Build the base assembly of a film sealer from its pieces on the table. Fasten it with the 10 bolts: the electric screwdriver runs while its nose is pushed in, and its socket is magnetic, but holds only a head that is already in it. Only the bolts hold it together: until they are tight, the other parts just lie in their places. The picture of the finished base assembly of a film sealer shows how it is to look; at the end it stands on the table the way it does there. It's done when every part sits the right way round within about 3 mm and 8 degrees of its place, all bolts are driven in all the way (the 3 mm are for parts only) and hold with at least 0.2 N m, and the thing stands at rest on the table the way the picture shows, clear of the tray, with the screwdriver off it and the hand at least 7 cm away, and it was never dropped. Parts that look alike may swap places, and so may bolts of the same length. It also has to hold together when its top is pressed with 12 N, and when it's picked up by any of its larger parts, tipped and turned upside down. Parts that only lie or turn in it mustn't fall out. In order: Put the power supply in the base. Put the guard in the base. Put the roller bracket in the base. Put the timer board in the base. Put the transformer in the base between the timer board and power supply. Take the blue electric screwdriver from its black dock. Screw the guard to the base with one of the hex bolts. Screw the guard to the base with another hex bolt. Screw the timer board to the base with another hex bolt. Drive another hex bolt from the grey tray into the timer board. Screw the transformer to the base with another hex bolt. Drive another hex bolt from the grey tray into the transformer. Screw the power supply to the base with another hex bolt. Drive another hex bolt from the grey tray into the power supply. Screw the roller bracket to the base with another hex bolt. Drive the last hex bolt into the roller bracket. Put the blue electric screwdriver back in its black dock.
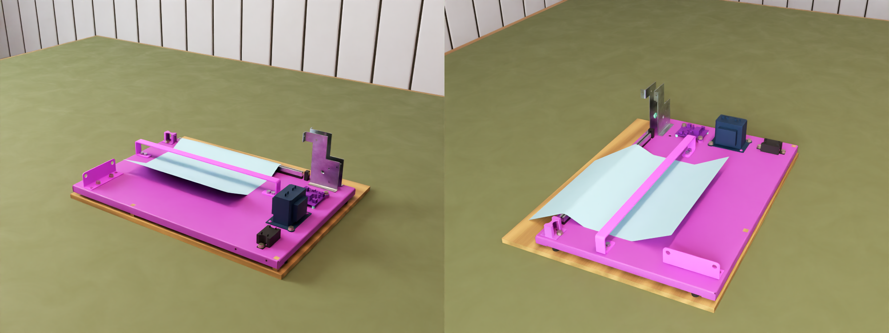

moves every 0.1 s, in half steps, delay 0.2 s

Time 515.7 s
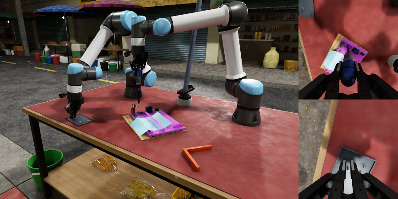C518 R391621524483598505531501595010 L487561538499600500556500583029

L519526492500498498500
L510522497
L504516501
hold
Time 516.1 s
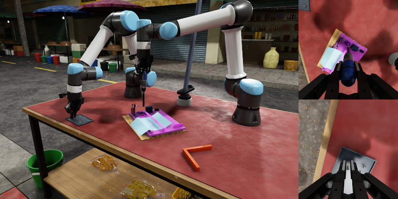C518 R391621524483598505531501595010 L493566536500600500555500584029

L500502500
hold
hold
hold
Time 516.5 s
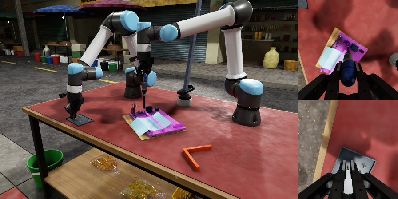C518 R391621524483598505531501595010 L493569536500600500555500584029

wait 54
L500500500
L500504502
L500508502
L500512502
L498514502500500502500
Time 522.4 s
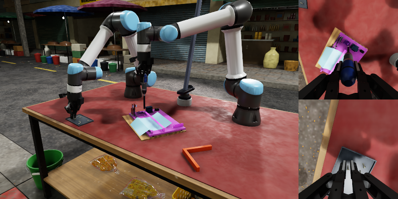C518 R391621524483598505531501595010 L493569536500600500555500584029

L498514502
L498512500
L498510500
L498508500
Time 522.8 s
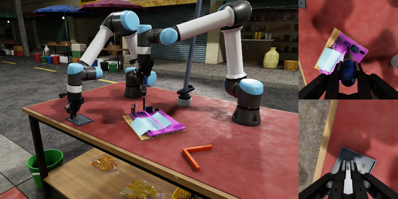C518 R391621524483598505531501595010 L493573536499600500555500584029

L500508500
hold
L498502500
hold
